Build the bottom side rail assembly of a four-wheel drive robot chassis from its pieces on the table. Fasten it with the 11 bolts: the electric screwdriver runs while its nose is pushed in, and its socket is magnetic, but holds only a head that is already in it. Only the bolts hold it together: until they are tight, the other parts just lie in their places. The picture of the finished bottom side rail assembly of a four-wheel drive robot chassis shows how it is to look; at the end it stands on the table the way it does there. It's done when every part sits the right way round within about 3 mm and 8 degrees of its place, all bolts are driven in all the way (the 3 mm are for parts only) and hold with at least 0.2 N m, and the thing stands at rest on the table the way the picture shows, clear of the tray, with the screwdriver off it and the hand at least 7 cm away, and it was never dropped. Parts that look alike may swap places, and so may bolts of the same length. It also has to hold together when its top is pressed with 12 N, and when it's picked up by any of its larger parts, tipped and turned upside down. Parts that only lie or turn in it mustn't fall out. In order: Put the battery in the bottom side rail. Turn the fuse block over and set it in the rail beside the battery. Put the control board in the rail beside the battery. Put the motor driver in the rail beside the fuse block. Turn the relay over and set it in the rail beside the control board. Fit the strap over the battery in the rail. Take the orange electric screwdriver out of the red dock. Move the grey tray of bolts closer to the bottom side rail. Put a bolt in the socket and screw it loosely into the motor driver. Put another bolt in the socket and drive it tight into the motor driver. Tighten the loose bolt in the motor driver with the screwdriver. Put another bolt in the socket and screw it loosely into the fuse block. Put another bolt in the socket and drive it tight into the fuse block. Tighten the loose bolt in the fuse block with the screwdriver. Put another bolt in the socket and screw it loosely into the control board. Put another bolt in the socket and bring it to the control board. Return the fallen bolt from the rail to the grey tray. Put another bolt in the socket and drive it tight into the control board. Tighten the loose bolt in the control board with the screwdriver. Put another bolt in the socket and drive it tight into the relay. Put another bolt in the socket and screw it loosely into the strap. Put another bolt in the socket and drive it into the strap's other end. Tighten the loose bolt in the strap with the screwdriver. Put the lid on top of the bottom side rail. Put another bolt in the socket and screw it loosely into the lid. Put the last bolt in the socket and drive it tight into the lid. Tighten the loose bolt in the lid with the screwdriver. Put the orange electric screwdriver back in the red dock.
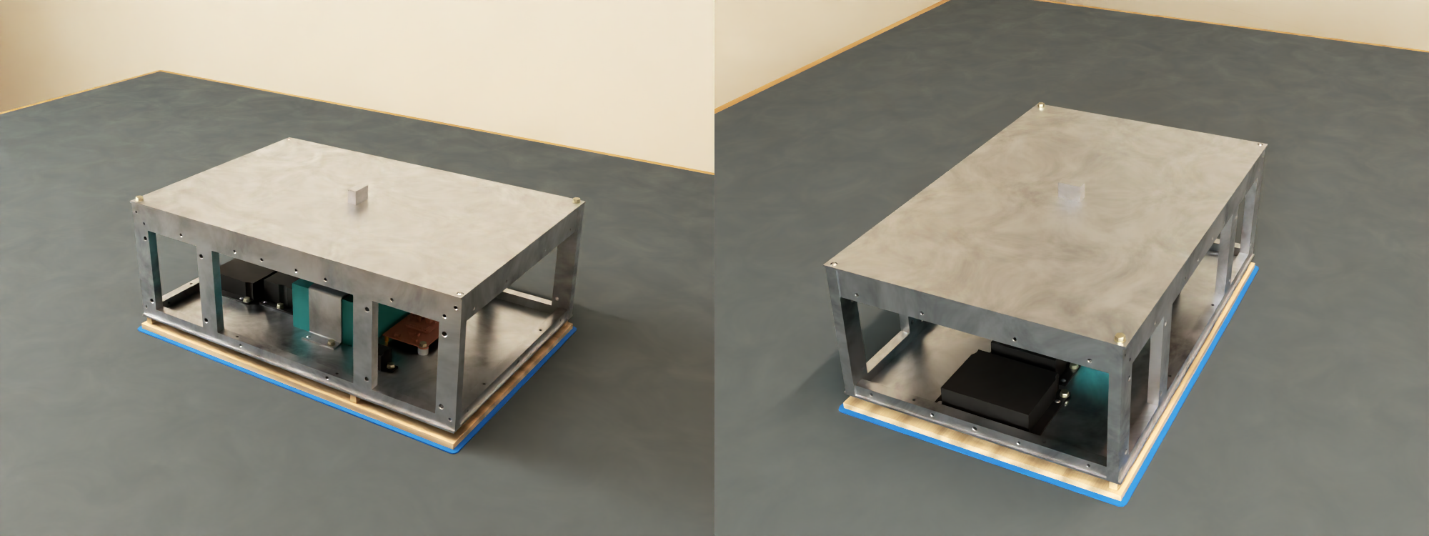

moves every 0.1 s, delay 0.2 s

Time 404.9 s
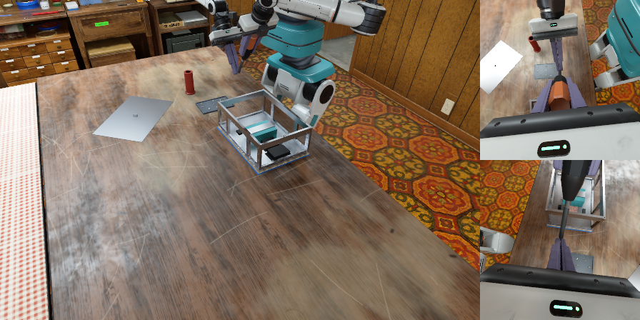C540 R495650568529583452413503451002e440588667 L503620552476586546586497551034e592577507

hold
hold
hold
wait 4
R500501500500500500514
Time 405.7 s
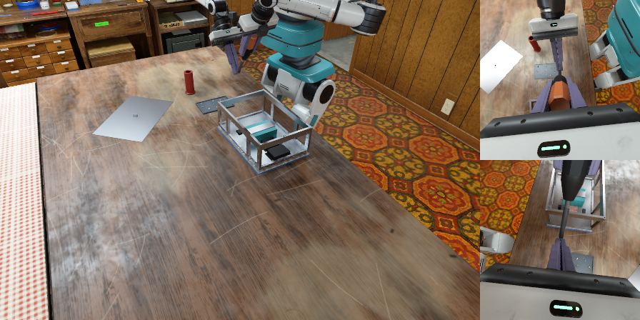C540 R495650568529583452413503451002e440588667 L503620552476586546586497551034e592577507

R500501500500500500508
hold
hold
hold
hold
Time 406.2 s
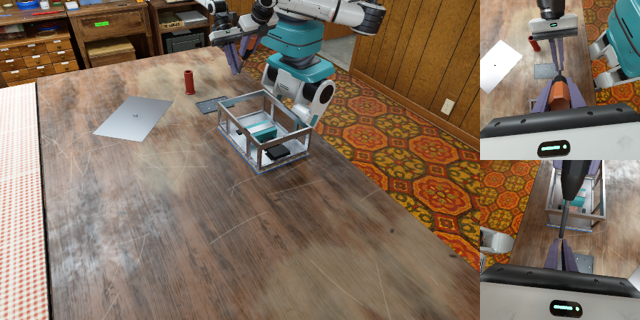C540 R495650568530583452413503451011e440588667 L504620552477586546586496550034e592577507

hold
hold
hold
hold
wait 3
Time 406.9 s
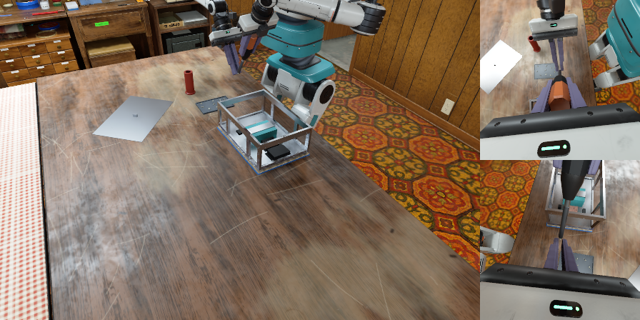C540 R495650568530583452413503451009e440588667 L503620552477586546586496550034e592577507

hold
hold
hold
hold
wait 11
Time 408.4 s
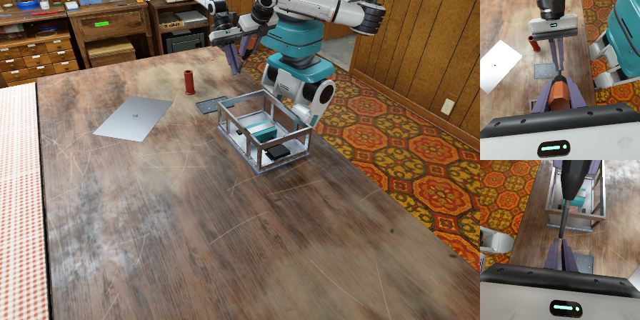C540 R495650568530583452413503451009e440588667 L503620552477586546586496550034e592577507

hold
hold
hold
hold
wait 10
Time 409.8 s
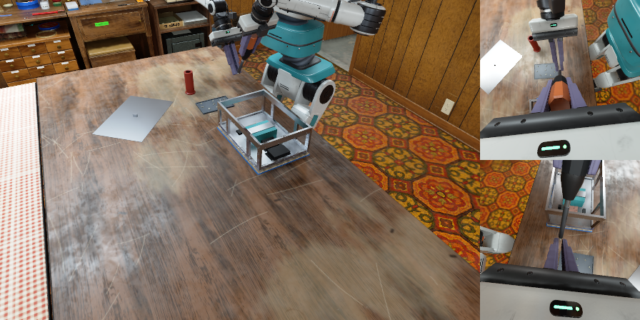C540 R495650568530583452413503451009e440588667 L503620552477586546586496550034e592577507

hold
hold
hold
hold
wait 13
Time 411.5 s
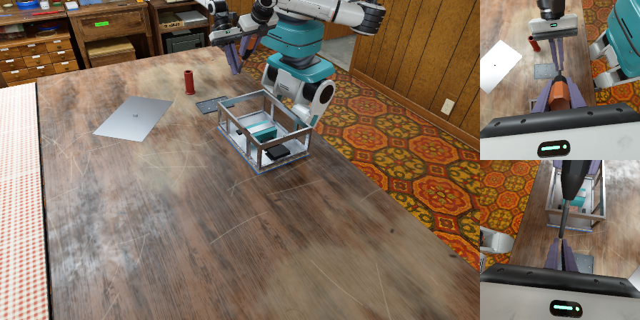C540 R495650568530583452413503451009e440588667 L503620552477586546586496550034e592577507

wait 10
R500499501 L501498499
R498496502 L502495497
R496494503500499501500 L503491492500499500500
R492494502500495504500 L505491481498497498500e504492501
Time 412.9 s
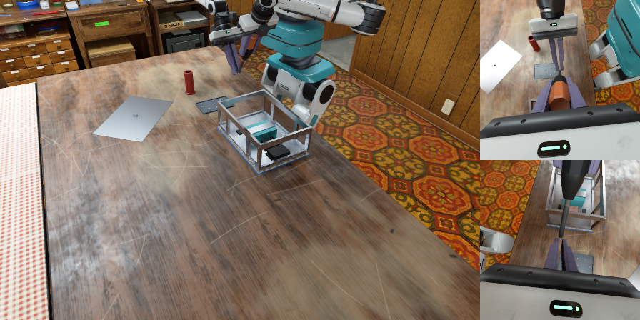C540 R495650569530583452413503451009e440588667 L504620551477586546586496550034e592577507

R488497499499490508500 L508494470495495495500
R485506494499482513500 L510498460493493493500
R483514490499475518500 L511501454493492491500
R480517488499471520500 L511501450492491491500
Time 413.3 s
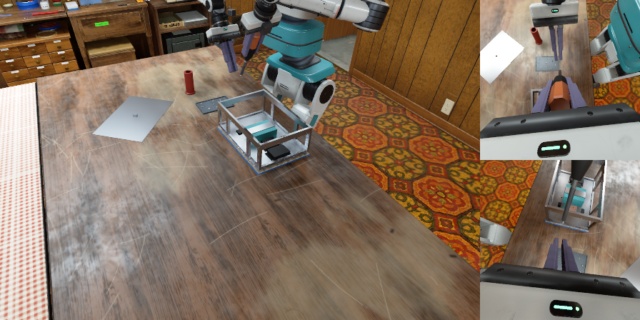C540 R490649568527586456422492438009e440586666 L507617539480590539582494557033e594574508

R480517488499470519500 L512500449491490491500
R481517490500469519500 L513499449491490492500
R482518493501468519500 L513500449491490492500e497491502
R484518495501467518500 L514501449490490492500
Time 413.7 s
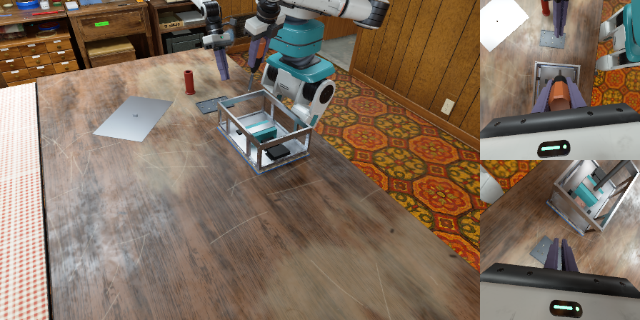C540 R481657563519592466462475411009e442586657 L512618517487596526572491569034e594572508

R486517497502467516500 L514500450490490493500
R487517499503467515500 L513500451490490493500
R488518502503467515500 L511502452490491494500
R488518504504466514500 L510508458490492495500
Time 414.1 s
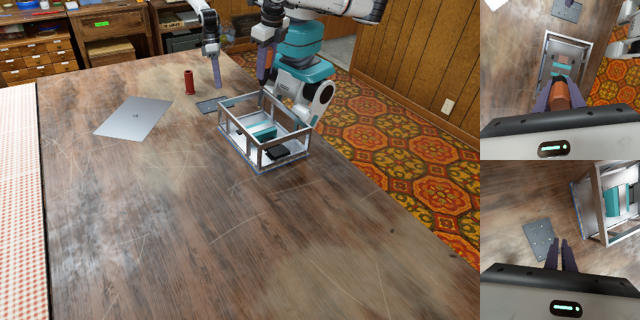C540 R476663562512596475509474404009e444587651 L517619498494599513562494579034e593569508

R489518505505466512500 L508516467492493496500
R491517507506466511500 L505527481495496498500
R492516508506467510500 L501534493
R494514509505471508500 L500533499
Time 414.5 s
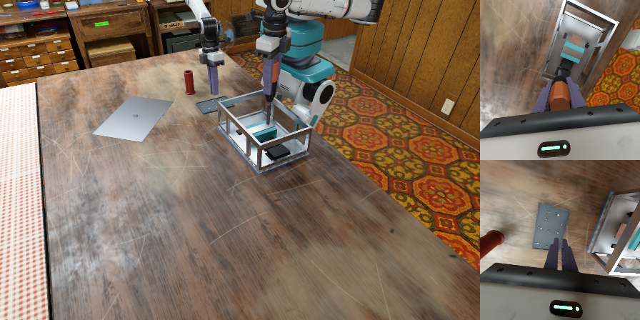C540 R470672564502599487564488424009e447588644 L521626481500600500552500586034e590571508

R496511508504477506500 L500527500e502507499
R496508506503485504500e503498495 L500518500
R497504503502491503500 L499510501e500503500
Re501498497 L499504501
